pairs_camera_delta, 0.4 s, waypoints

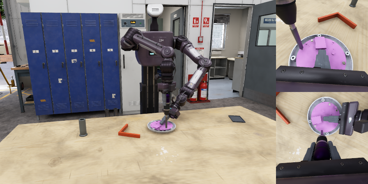R 168 63 1109, 2 97 23, 75 -17 64, 34. L 152 195 1205, -66 67 -33, -59 -18 79, 0. Base. Camera 1273, -2 -97 -24

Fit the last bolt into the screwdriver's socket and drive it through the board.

R: position x=+0 y=+6 z=+2 rotation rx=-0.1 ry=+0.0 rz=+0.1 grip=-34 | L: position x=+1 y=+5 z=+3 rotation rx=+0.6 ry=+0.1 rz=-0.6 | base forward=+0 left=+0 turn_left=+0.0
